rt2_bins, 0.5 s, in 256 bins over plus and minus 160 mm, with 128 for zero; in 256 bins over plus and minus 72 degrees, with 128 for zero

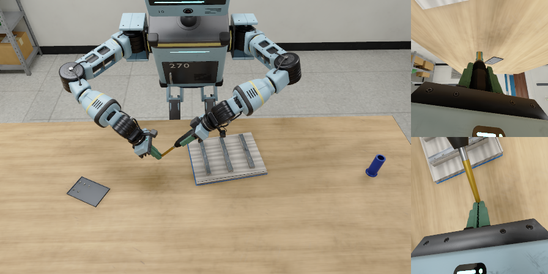R 525 -142 845, 0 53 -85, 100 0 0, 2. L 525 -29 938, 0 -72 -69, 97 -16 17, 29. Base. Camera 1385 19 1871, -68 3 -73, 4 100 0

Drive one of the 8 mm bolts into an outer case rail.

0 128 128 128 127 128 128 217 128 128 128 128 128 128 254 128 128 128
